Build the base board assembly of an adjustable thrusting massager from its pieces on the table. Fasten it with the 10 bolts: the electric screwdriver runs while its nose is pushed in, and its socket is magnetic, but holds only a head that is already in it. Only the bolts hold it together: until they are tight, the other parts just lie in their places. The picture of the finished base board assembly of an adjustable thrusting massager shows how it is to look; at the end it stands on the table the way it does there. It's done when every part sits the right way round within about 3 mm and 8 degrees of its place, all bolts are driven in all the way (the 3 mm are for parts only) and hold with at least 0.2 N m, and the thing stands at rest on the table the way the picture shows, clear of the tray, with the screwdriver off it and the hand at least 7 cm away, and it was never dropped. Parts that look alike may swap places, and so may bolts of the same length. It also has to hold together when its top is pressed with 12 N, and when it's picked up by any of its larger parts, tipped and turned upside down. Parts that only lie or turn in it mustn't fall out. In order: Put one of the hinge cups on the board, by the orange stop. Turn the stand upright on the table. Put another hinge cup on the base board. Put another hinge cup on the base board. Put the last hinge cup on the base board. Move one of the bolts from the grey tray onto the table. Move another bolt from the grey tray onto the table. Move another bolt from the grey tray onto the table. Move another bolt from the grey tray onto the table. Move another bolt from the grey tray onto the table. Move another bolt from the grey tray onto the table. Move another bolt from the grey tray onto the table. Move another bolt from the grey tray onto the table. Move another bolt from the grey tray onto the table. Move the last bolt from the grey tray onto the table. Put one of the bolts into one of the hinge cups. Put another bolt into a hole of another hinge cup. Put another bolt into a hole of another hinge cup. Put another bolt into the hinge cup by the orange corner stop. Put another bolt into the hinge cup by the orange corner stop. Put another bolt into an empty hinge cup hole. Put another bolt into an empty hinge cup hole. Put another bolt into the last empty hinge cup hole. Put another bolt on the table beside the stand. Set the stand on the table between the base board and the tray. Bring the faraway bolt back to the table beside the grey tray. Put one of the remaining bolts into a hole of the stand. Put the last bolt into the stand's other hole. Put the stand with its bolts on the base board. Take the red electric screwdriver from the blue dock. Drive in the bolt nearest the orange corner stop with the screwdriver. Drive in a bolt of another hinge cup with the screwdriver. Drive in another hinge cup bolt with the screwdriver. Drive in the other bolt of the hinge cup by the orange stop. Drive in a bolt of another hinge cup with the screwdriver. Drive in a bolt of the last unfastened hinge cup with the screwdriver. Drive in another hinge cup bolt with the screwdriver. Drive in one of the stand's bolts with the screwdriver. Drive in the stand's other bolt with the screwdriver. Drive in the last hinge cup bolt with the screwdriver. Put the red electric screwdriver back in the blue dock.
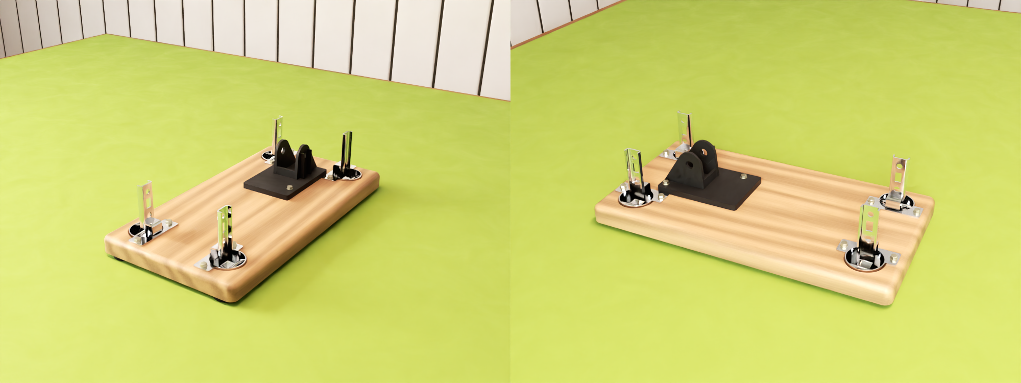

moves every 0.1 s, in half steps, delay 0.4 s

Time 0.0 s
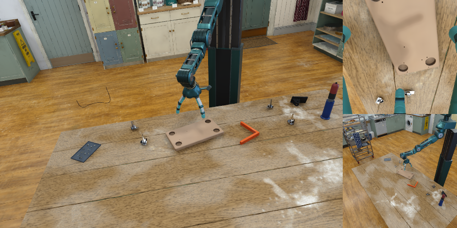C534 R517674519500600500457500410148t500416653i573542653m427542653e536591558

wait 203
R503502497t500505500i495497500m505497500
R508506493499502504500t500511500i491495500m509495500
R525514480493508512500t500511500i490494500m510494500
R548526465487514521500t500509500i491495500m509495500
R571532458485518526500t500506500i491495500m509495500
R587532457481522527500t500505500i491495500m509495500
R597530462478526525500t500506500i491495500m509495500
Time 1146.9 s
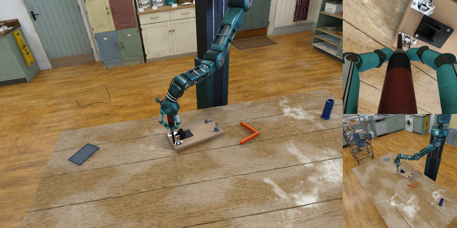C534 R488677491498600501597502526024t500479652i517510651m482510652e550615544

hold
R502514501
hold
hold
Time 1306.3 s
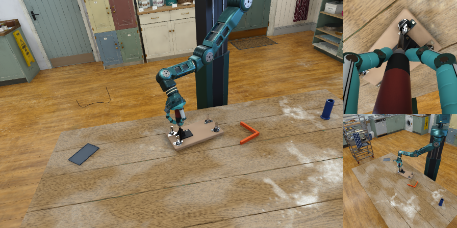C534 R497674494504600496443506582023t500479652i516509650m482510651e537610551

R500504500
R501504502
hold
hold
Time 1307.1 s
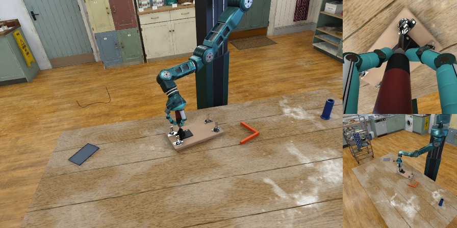C534 R497676495504600495444506582023t500479652i516509650m482510651e538611551

R500506500
R502508499
R502508499
R502508499
R500510500
hold
R502508499
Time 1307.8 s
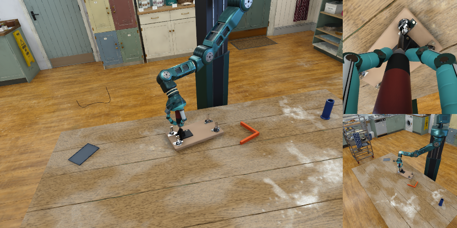C534 R497676495504600495444506582023t500479652i516509650m482510651e537610551

R502510499
hold
hold
R502510499
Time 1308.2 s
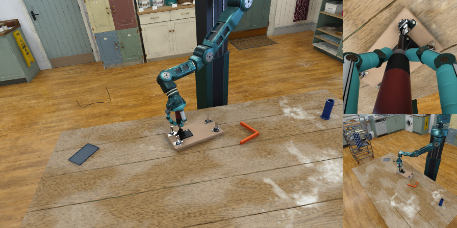C534 R497677495504600495443506582023t500479652i516509650m482510651e537610551

hold
hold
R500510500
hold
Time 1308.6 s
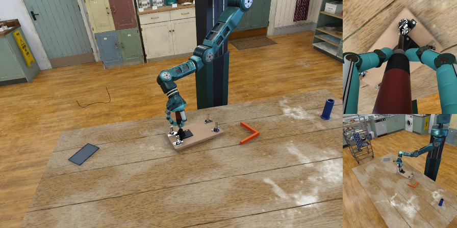C534 R498677495504600495443506582023t500479652i516509650m482510651e537610551

hold
R502510499
hold
hold
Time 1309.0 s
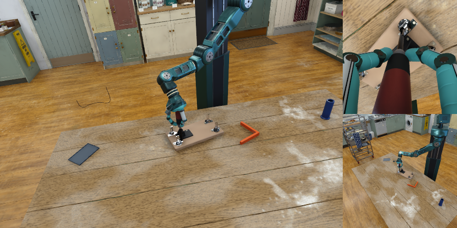C534 R498677495504600495443506582023t500479652i516509650m482510651e537610550

hold
R502512501
hold
hold
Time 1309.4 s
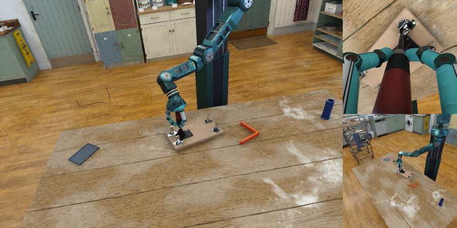C534 R498677495504600495443506582023t500479652i516509650m482510651e537610550

R500510500
hold
hold
R502510499
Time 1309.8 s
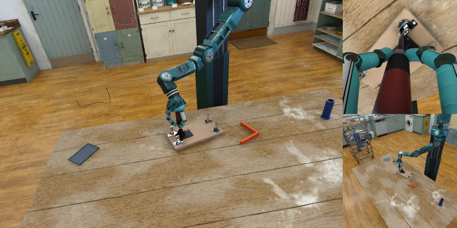C534 R498678495504600495443506582023t500479652i516509650m482510651e537610550

hold
R502510501
hold
hold
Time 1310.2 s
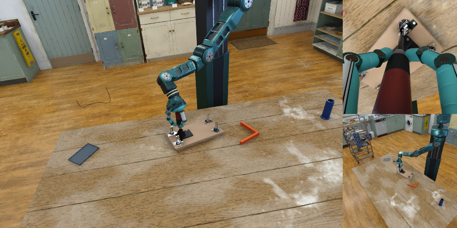C534 R497678495504600495443506582023t500479652i516509650m482510651e537610550

R502512499
hold
hold
hold
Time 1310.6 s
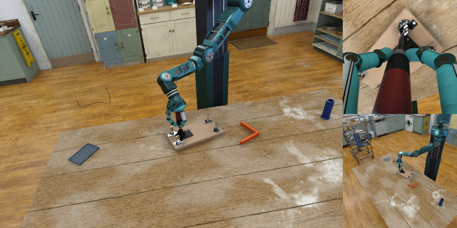C534 R498678495504600495443506582023t500479652i516509650m482510651e537610550

hold
hold
hold
hold
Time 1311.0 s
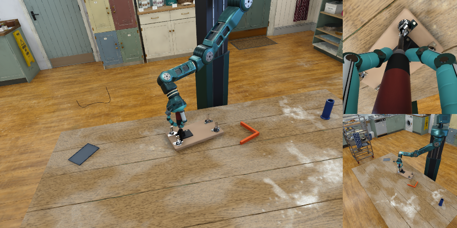C534 R498678495504600495444506582023t500479652i516509650m482510651e537610550

hold
hold
hold
R501506502
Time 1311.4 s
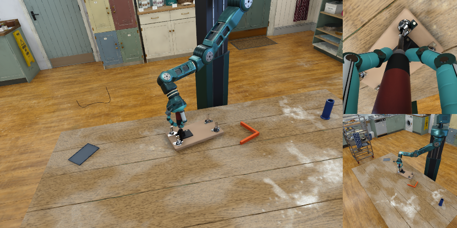C534 R498678495504600495443506582023t500479652i516509650m482510651e537610550

R501500502
R502496499
R502496499
R500496500
R500494500
R500490500
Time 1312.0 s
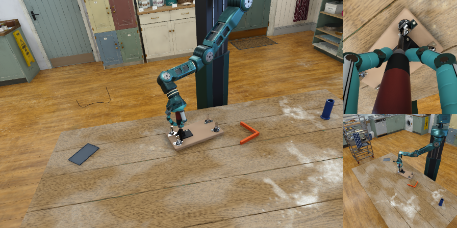C534 R498677495504600495443506582023t500479652i516509650m482510651e537610551

R500486500
R501486502
R502488501
R500490500
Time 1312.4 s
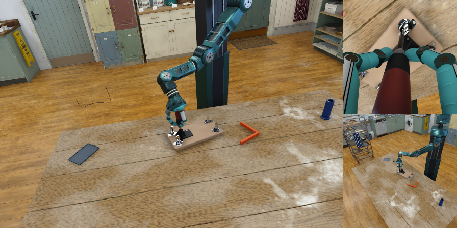C534 R498677495504600496444506582024t500479652i516509650m482510651e538611551

R500492500
hold
hold
R500498500
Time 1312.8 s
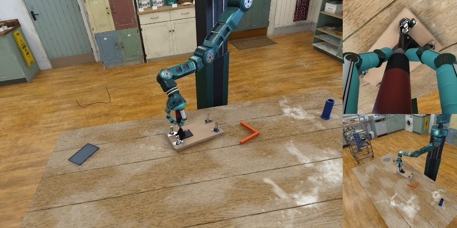C534 R498675495504600495444506582024t500479652i516509650m482510651e538611551

hold
hold
hold
hold
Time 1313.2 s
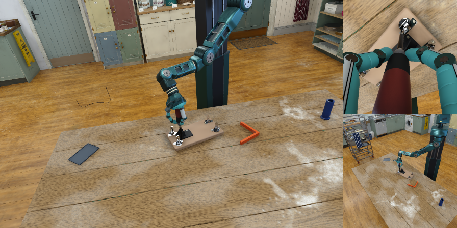C534 R498674495504600495444506582024t500479652i516509650m482510651e538612551

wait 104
R501490502
R502482501
R501468502
R500458500
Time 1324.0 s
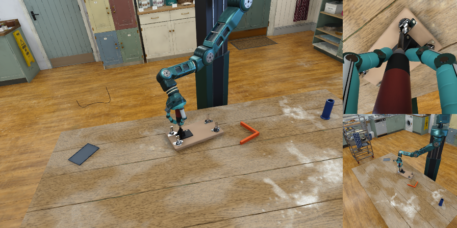C534 R498674495504600495444506582023t500479652i516509650m482510651e538611551

R500454500
R504458501
R514468504500498500500
R529480506500496500500
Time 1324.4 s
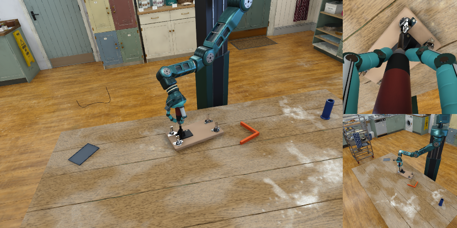C534 R498671495504600495444506582023t500479652i516509650m482510651e539612551

R553486509500494500500
R573488513502492499500
R590490514502490499500
R601490515500488500500
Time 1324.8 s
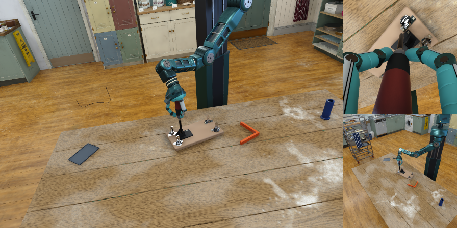C534 R499662495504600495443506582023t500479652i516509650m482510651e539613552

R605490516500488500500
R603490517500490500500
R603492517500490500500
R603492517502488499500
